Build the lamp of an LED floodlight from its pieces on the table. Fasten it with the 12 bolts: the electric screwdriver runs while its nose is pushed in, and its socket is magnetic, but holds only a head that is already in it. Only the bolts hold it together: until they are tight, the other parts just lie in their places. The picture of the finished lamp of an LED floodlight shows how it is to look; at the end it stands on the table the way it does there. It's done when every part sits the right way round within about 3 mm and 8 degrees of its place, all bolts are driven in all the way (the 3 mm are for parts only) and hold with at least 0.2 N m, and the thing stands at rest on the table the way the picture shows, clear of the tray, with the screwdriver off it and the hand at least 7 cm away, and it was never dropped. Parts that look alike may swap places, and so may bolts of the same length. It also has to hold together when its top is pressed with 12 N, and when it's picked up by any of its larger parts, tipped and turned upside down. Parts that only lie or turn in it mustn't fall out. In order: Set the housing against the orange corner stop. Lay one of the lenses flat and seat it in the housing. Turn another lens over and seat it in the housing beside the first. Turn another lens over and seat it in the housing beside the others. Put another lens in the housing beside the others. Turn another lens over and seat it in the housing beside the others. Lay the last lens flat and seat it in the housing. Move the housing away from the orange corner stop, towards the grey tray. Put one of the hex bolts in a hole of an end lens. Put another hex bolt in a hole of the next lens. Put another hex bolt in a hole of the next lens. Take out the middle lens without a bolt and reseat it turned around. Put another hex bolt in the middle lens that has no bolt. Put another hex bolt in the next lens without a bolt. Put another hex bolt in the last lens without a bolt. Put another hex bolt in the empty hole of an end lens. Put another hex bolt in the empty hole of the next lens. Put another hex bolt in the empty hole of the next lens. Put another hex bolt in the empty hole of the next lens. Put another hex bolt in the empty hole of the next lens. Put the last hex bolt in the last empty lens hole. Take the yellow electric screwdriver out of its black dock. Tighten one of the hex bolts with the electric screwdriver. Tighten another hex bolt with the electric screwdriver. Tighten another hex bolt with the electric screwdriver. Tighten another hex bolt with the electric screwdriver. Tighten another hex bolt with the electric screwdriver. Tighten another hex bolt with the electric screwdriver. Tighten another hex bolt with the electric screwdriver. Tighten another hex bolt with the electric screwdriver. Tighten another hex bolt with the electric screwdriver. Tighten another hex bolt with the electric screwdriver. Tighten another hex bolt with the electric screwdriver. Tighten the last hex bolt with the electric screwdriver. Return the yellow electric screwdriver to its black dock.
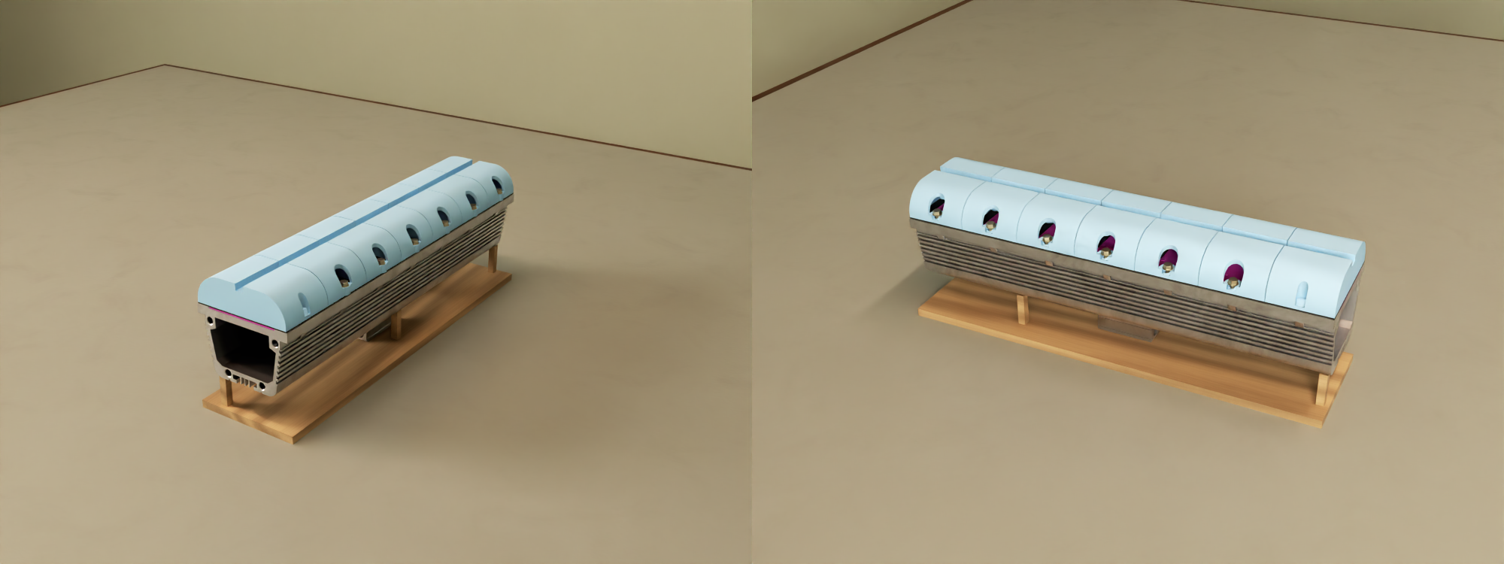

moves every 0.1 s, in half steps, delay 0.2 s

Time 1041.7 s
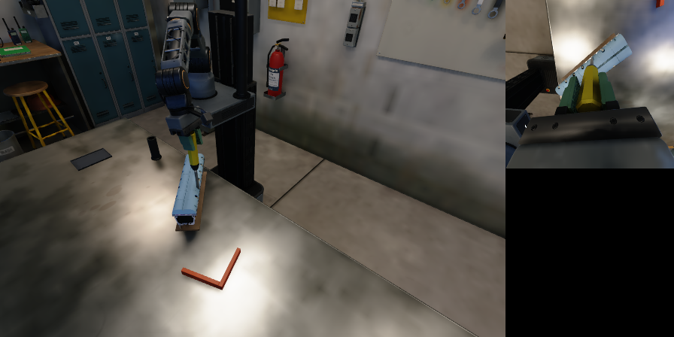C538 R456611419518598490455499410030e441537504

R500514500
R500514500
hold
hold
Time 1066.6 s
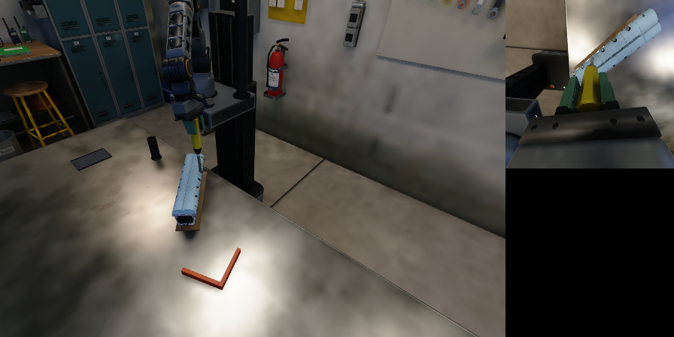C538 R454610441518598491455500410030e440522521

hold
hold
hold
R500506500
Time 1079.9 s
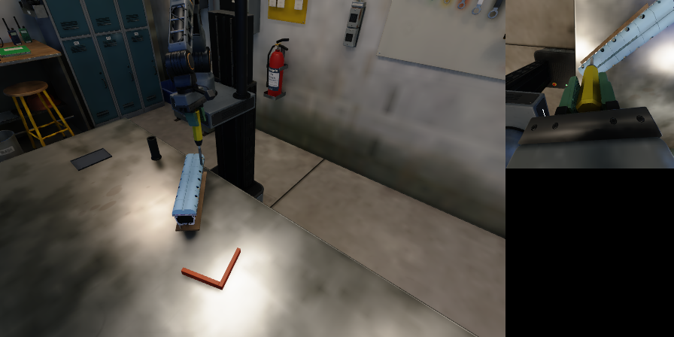C538 R453609452518598491456500410030e439516529

R500510500
R500510500
hold
hold
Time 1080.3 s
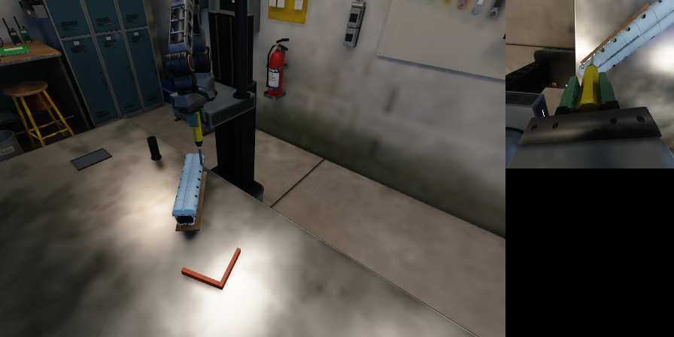C538 R454610452518598491456500410030e439517529

hold
hold
hold
hold
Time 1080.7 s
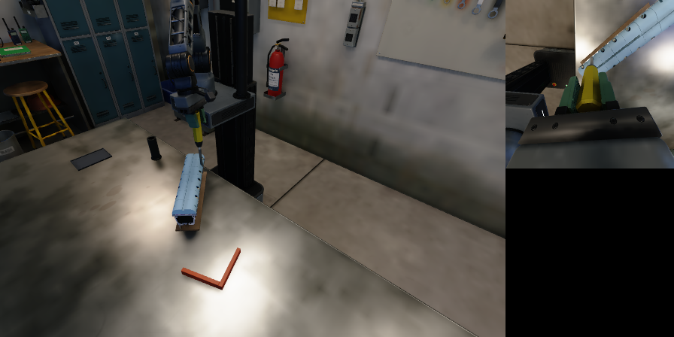C538 R454610452518598491456500410030e439517529

hold
hold
hold
hold
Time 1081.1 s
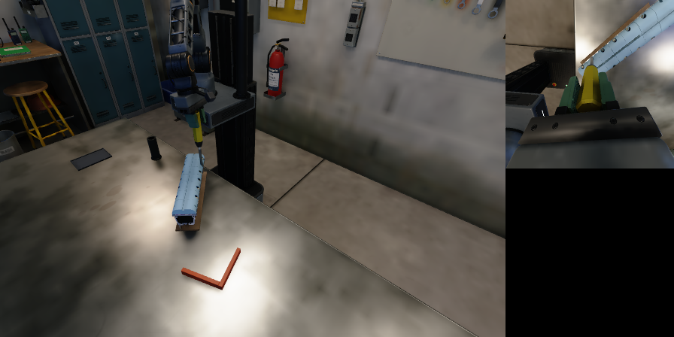C538 R454610452518598491456500410030e439517529

hold
hold
hold
hold
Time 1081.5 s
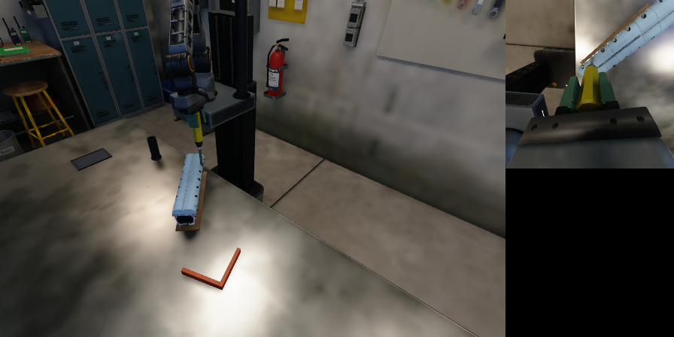C538 R454610452518598491456500410030e439517529

hold
hold
hold
hold
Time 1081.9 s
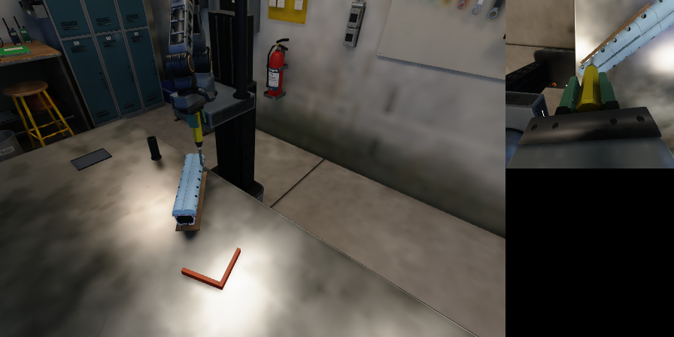C538 R454610452518598491456500410030e439517529

hold
hold
hold
hold
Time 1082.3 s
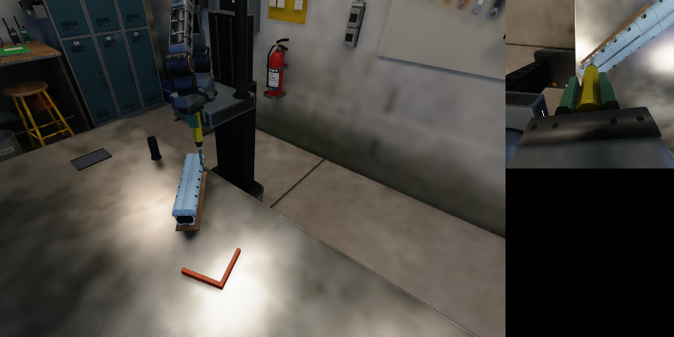C538 R454610452518598491456500410030e439517529

hold
hold
hold
hold
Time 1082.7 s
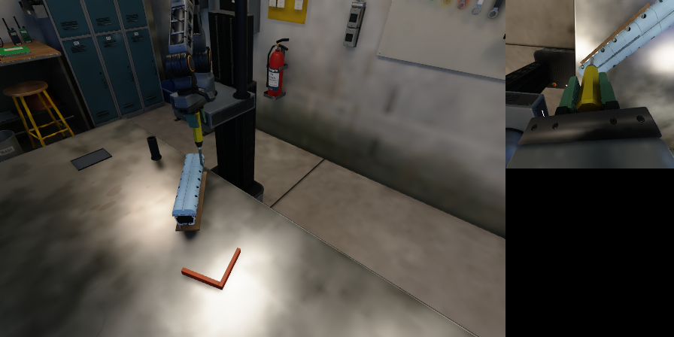C538 R454610452518598491456500410030e439517529

hold
hold
hold
R500508500
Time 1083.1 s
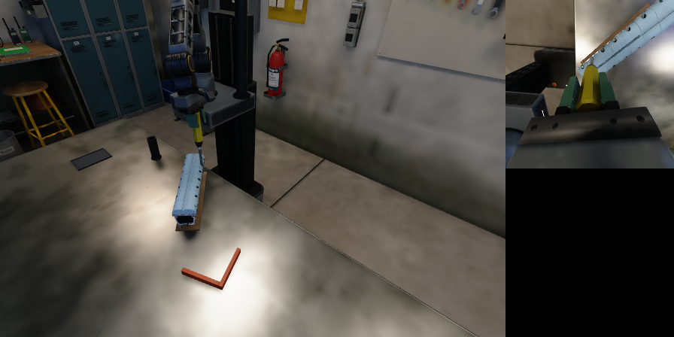C538 R454610452518598491456500410030e439517529

R500510500
hold
R500510500
hold
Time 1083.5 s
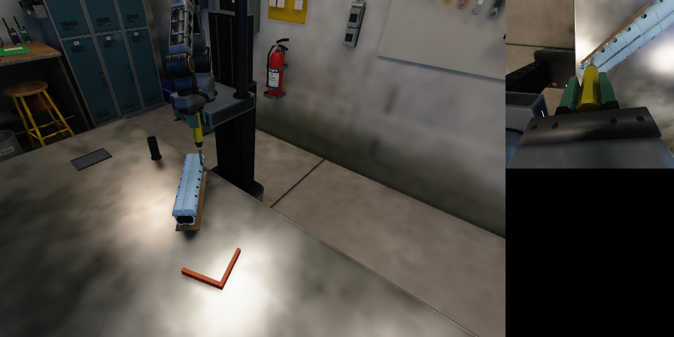C538 R454611452518598491456500410030e439517529

R500510500
hold
R500510500
hold
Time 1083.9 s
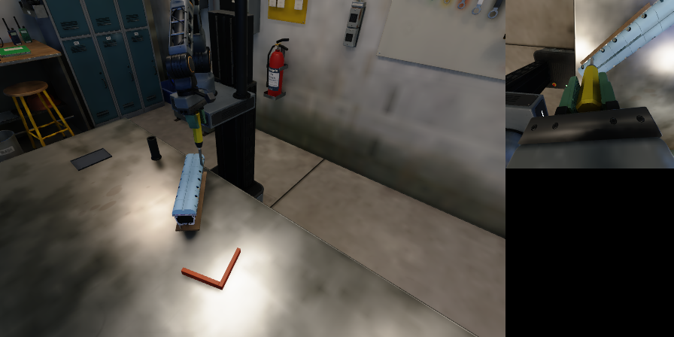C538 R454611452518598491456500410030e439517528

R500512500
hold
hold
hold
